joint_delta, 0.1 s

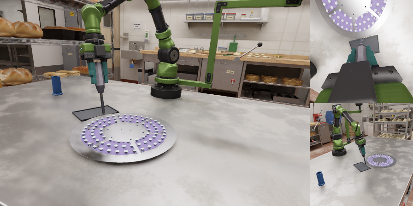R joints 28 23 9 100 -8 66 -105, 414 -111 133, 9 18 -98, 88 -47 -1, 30. Camera 933 319 263, -88 -36 -30, -39 92 5

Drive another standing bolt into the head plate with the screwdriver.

R500502500501501496501470
